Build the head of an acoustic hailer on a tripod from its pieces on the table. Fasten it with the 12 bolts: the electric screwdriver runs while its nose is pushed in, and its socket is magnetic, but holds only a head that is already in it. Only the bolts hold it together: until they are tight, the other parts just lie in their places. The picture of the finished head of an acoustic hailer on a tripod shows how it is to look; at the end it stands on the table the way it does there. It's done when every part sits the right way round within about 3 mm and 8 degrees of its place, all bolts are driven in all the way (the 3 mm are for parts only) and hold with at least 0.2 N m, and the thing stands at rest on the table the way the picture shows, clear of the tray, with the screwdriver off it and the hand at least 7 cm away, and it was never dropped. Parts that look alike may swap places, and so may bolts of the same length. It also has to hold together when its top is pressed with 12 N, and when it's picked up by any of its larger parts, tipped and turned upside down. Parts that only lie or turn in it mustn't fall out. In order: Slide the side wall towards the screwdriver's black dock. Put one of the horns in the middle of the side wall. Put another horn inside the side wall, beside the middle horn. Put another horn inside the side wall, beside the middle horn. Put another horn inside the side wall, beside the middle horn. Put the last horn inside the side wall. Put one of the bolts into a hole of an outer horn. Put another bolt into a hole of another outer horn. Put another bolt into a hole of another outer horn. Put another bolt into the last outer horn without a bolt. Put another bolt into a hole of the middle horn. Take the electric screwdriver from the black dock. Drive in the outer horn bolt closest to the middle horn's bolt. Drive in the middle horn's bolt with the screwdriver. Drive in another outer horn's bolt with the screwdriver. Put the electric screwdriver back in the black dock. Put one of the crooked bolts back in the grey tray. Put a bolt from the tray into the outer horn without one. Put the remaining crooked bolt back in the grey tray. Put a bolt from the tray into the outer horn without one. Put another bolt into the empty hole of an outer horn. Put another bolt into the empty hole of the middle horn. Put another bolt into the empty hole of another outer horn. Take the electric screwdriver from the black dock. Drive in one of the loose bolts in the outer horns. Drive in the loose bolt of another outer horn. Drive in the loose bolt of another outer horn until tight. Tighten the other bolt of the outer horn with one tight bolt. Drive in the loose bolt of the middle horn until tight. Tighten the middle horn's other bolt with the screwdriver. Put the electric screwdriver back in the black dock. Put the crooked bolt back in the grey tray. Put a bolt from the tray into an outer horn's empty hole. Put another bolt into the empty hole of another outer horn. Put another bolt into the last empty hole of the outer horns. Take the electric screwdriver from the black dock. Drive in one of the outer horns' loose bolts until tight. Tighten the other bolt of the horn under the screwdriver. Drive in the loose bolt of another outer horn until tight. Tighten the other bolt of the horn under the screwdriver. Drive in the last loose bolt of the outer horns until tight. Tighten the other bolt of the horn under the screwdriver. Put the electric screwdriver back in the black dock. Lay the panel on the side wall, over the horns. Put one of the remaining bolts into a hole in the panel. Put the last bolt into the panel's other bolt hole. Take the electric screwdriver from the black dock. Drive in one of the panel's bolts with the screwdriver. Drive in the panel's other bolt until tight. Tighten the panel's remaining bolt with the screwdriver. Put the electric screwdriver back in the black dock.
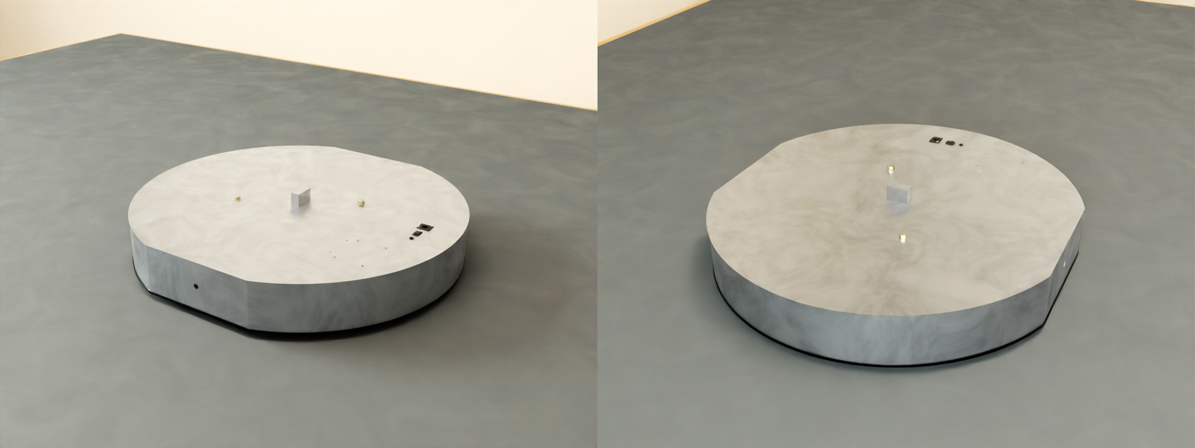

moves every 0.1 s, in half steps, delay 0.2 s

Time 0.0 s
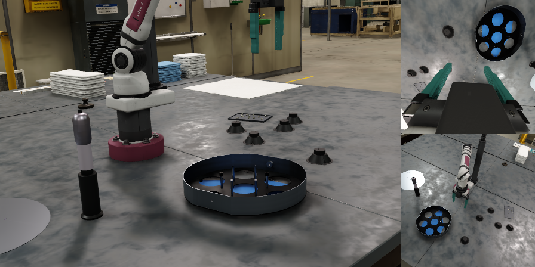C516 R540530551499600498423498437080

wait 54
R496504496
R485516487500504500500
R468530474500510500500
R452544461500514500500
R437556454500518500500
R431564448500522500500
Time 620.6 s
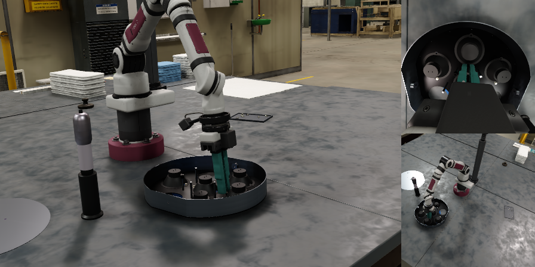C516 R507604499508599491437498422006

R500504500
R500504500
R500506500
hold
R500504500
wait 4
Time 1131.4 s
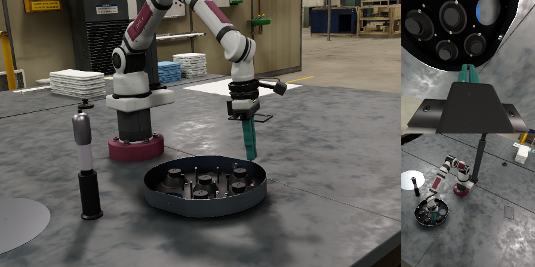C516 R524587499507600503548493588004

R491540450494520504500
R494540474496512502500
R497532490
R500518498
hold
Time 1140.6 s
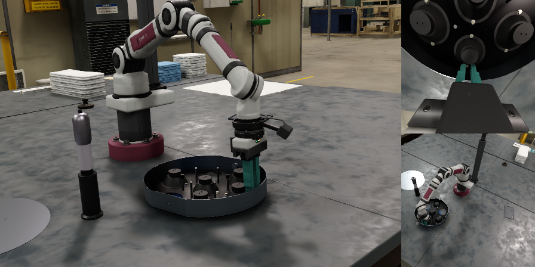C516 R523604485503600500562498578011

R500500500500500500496
hold
R498494502
R496478504
R494464504
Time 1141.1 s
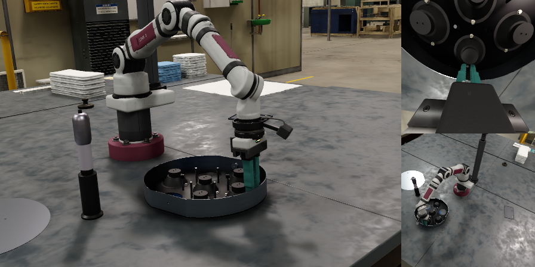C516 R522604485503600500562498578009

R494462504
R496472502
R498486502
hold
hold
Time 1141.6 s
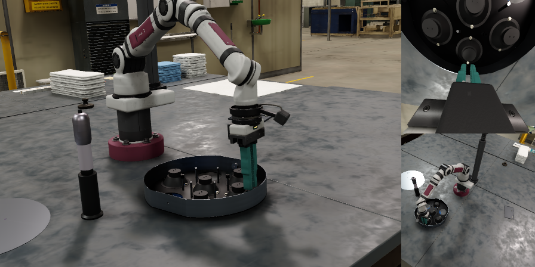C516 R521597486504600499562498578009

hold
hold
hold
hold
hold
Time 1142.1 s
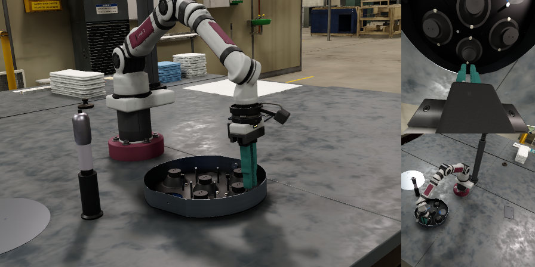C516 R521597486503600500562498578009

hold
hold
hold
hold
hold
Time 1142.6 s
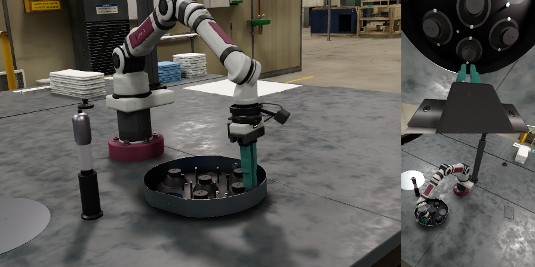C516 R521597486503600500562498578009

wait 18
R498494500500496500500
R492478502500488500500
R476462505498476502500
R451454513498462502500
R427452518500448502500
R409458519500438504500
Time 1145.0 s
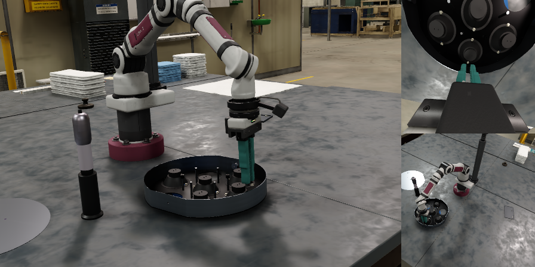C516 R518591486503600499553499585009

R399466522500432506511
R393472524500430506500
R393474526500428504525
R395478524500428506500
R397480524502428506521
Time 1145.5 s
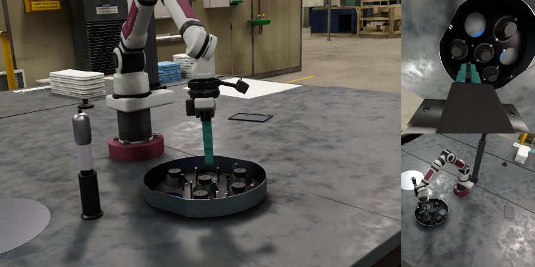C516 R495582492502600499499501600020

R399480524502426506500
R401480524502426506514
R401480526502428506500
R399482526502428504500
R397482524502428504500
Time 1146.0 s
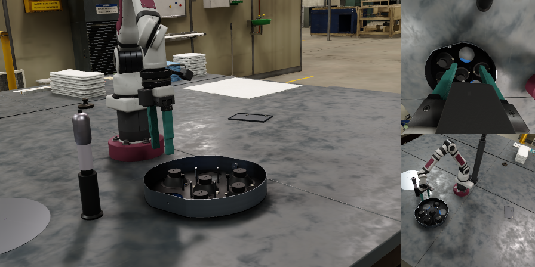C516 R470577499500600499438501579062

R401480518502432504500
R406482508502438504500
R416484495502448504500
R433490480500458504500
R452494469500470504500
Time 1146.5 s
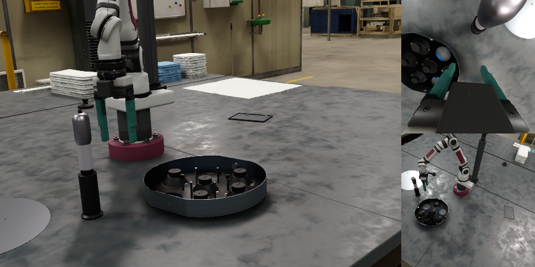C516 R445572504499600499405500531062

R472498468500482504500
R488500473500492502500
R497500484
hold
hold
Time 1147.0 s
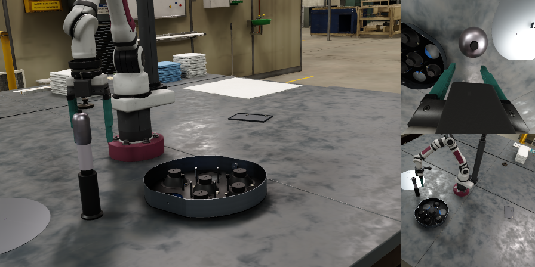C516 R436570498498600499401498512062

hold
hold
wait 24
R500500496500500500497
R499504482500500500507
R496506468500500500490
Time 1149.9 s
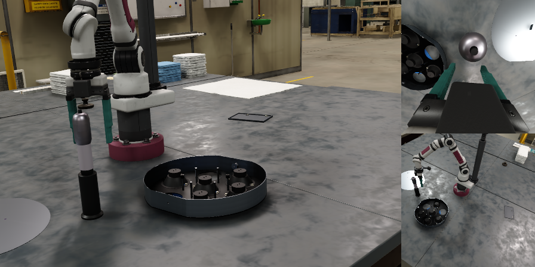C516 R436570498498600499401498512062

R496508460500500500496
R494506458500500500493
R494506460
R496504464
R498502470
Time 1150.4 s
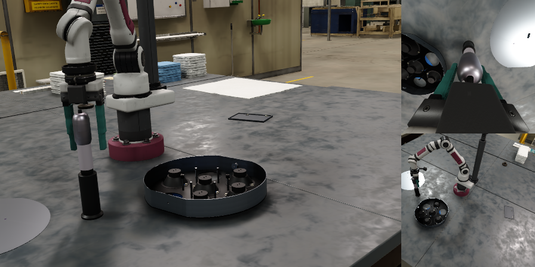C516 R435572488498600500401498512052

R499502478
R497500488
R498500496498500500503
R500500498
hold
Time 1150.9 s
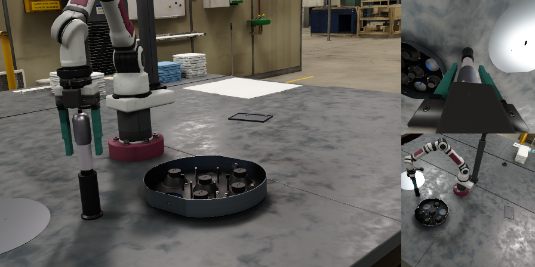C516 R434572484498600500401498512052

hold
R500500500500500500495
hold
hold
hold
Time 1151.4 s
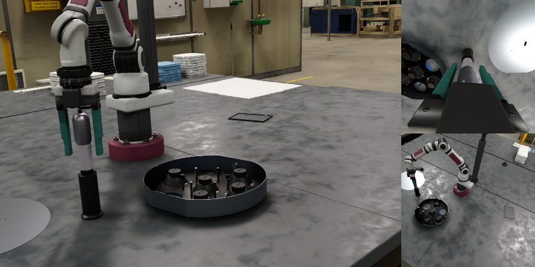C516 R434572483498600499401498512050

hold
R500500500500500500460
R500500500500500500460
R500500500500500500463
hold
hold
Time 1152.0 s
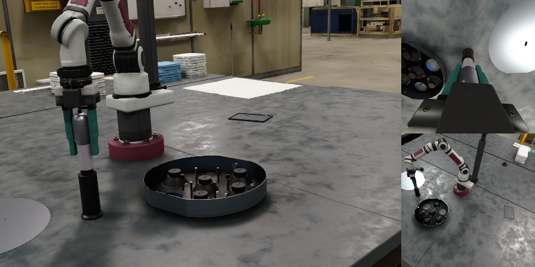C516 R435572483499600499401499512035

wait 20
R498498500
R498482500
R498462502
R498440500
R498430500
R500428500
R502428500
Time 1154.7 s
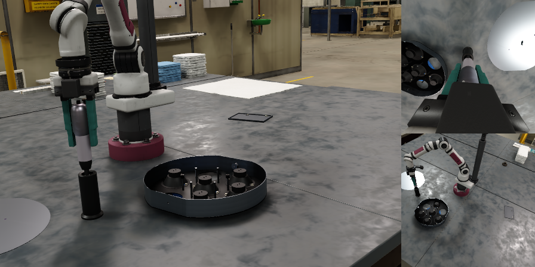C516 R434564484498600499401498512035

R502430500500498500500
R504434506500494500500
R522454527500482500500
R547476549500470500500
R562500568500458500500
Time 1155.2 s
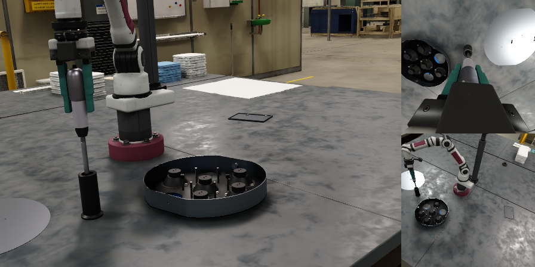C516 R435547485498600499400498509035

R571514580502450500500
R573524582502446500500
R573528578502444500500
R573532576502442500500
R572532574504444498500
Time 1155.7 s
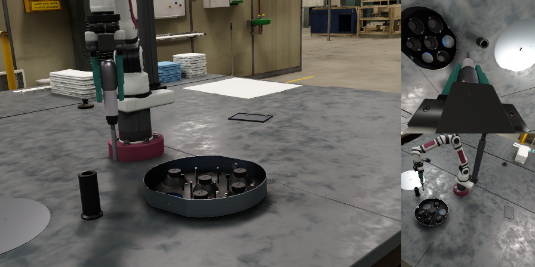C516 R451549503497600497405497469035

R568536572504448498500
R560538567502454498500
R549538555502464498500
R539534542502472498500
R526530527502480498500
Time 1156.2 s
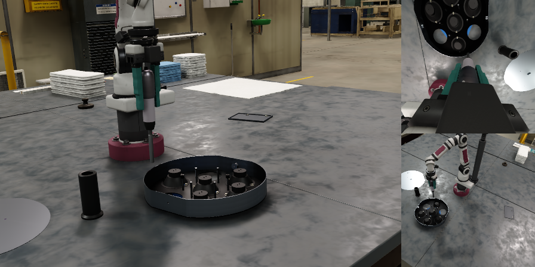C516 R468558521498600497428497431035

R513526513500488500500
R504516506500494500500
hold
hold
hold
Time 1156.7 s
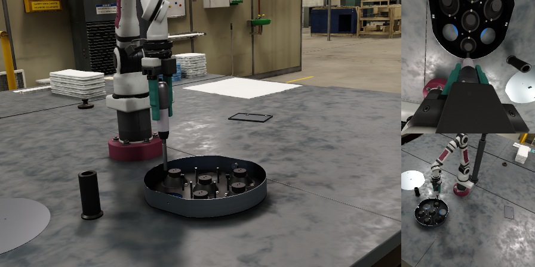C516 R472565525499600498438498422035

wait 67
R498502500
R496514502
R494528506
R496526506
R498512504
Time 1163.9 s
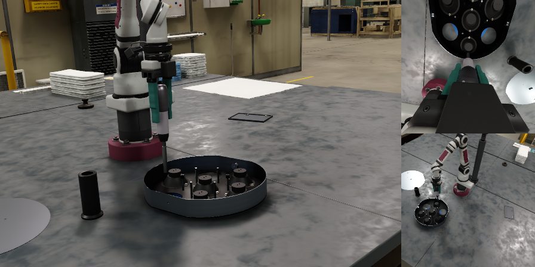C516 R471568526499600498438498422035

hold
hold
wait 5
R502498502498500502500
hold
hold
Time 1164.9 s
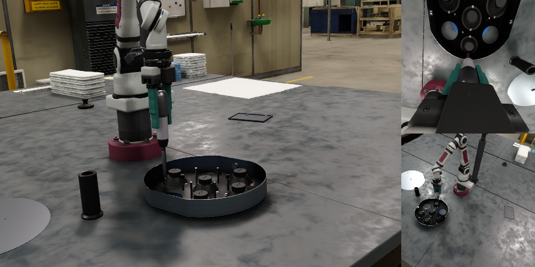C516 R471570526499600498438498422035

hold
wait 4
R500500500
R500502500
R500502500
hold
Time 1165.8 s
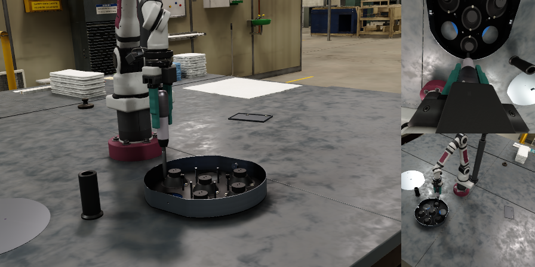C516 R471570527498600497438496422035

hold
hold
hold
hold
hold
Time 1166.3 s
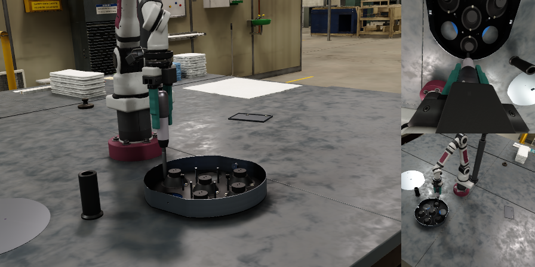C516 R471570527498600497438496422035

R500500500
R500504500
R500508500
hold
R500506500
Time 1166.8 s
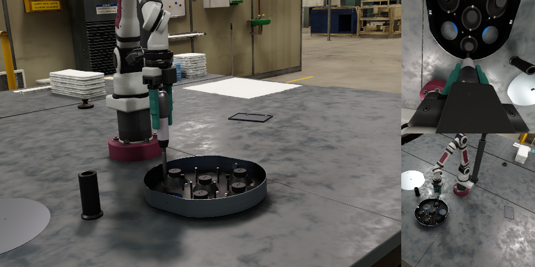C516 R471571527498600497438496422035

hold
hold
hold
hold
R498502500
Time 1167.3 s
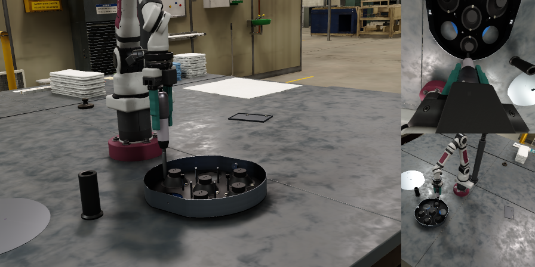C516 R471571527498600497438496422035

R498500500
hold
hold
hold
hold
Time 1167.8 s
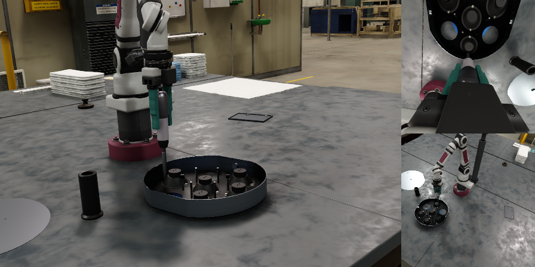C516 R471571526499600497438497422035

hold
R500500500
R502486500500500500500
R504472498
R506466492502500498500
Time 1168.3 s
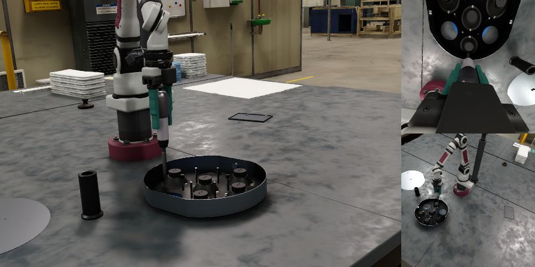C516 R471570527498600497438497422035

R505470490
R504484494
R502494498
hold
hold
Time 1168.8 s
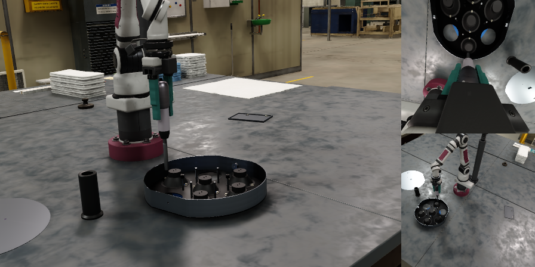C516 R472564525499600498438498422035

hold
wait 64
R496508500
R488526505
R486532507
R490520505
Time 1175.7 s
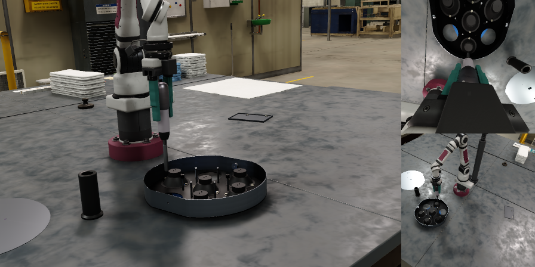C516 R471567525499600498438498422035

R496506502
hold
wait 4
R500500500
R500502500
R500504500
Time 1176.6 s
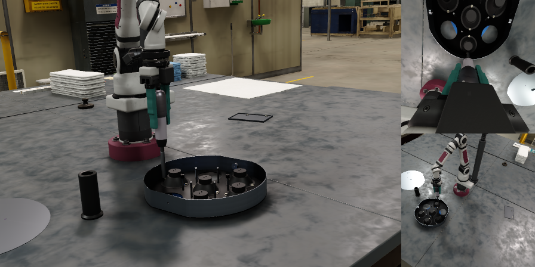C516 R470570526499600498438498422035

hold
R500502500
hold
hold
hold
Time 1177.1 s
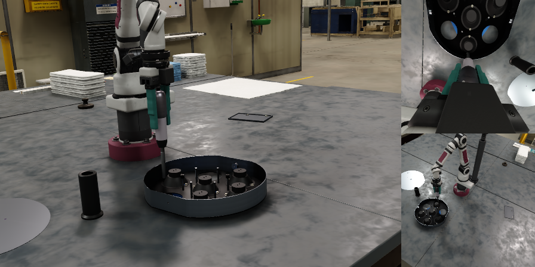C516 R470570526500600498437498422035

R498502498
R496502496
hold
hold
hold
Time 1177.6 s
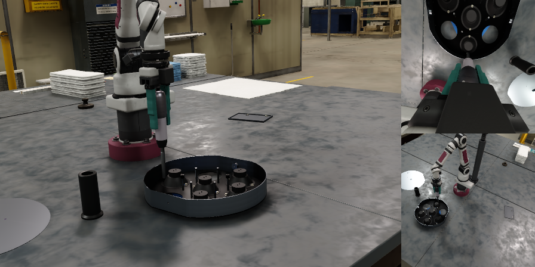C516 R470570526500600498437499422035

hold
hold
hold
hold
R498502498
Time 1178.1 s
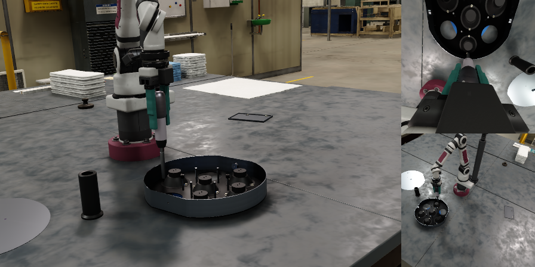C516 R470570526500600498437498422035

hold
hold
hold
hold
hold
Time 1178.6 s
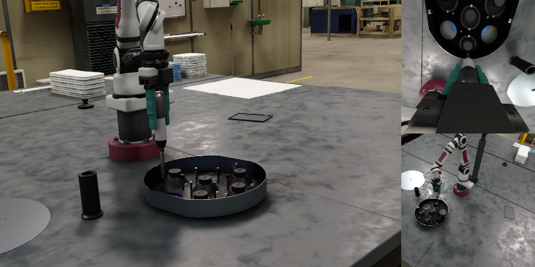C516 R470570525500600498437498422035

hold
R500498500
R500496502
hold
hold
